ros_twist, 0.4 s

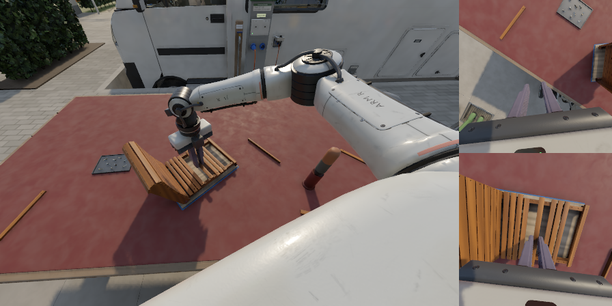R 512 -75 63, 0 0 -100, 30 -96 0, 12. L 380 373 258, 0 0 -100, 34 -94 0, 32. Base. Head -25 50. Camera 140 -33 542, 58 -27 -77, -42 -91 0

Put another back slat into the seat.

right_twist: {linear: {x: 0.005, y: 0.003, z: -0.016}, angular: {x: 0.00, y: 0.00, z: 0.00}}
right_gripper: {position: 0.009}
left_twist: {linear: {x: 0.000, y: 0.000, z: 0.000}, angular: {x: 0.00, y: 0.00, z: 0.00}}
left_gripper: {position: 0.032}
cmd_vel: {linear: {x: 0.000, y: 0.000}, angular: {z: 0.000}}
head: {pan: 0.00, tilt: 0.00}
